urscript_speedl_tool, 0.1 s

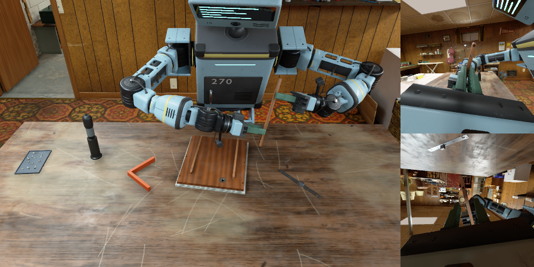R 217 633 949, 95 28 12, -20 28 94, 32. L 277 516 996, -95 -27 -12, -20 28 94, 6. Base. Camera 1587, 0 56 83, 100 0 0

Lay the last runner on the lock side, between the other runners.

speedl(in_tool([0.002, 0.000, 0.023, -0.02, 0.02, 0.03]), a=5) # right
rq_move(182) # right
speedl(in_tool([0.000, 0.000, 0.000, 0.00, 0.00, 0.00]), a=5) # left
rq_move(254) # left
set_base([0.000, 0.000, 0.00])
